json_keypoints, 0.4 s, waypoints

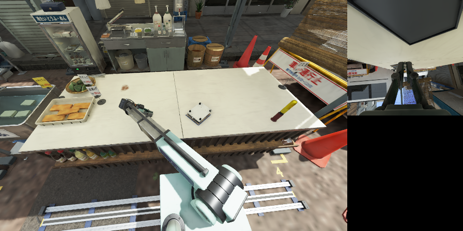R 675 299 67, 7 -76 -64, 100 5 5, 6. Base. Head -5 52. Camera 29 163 852, 61 -6 -79, -9 -100 0
{"arm": {"points": [666.4, 390.7, 143.7, 662.0, 298.3, 66.2, 687.8, 299.7, 67.4]}, "base": [0.0, 0.0, 0.000], "head": [-0.094, 0.915]}

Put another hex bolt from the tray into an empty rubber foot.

{"arm": {"points": [699.4, 185.7, 202.2, 694.4, 133.7, 93.7, 714.2, 131.9, 95.5]}, "base": [0.0, 0.2, 0.000]}
